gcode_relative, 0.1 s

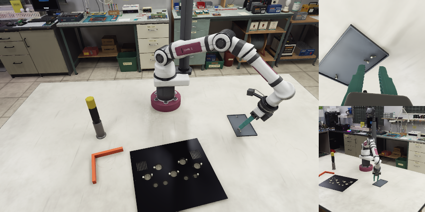R 255 344 53, -26 -29 -92, 63 -77 7, 23. Camera 883 -28 675, -78 -1 -62, 2 100 -3

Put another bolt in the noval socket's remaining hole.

G91 G1 X1.1 Y-0.7 Z-5.3 A-0.1 B1.9 C0.1 S23.1
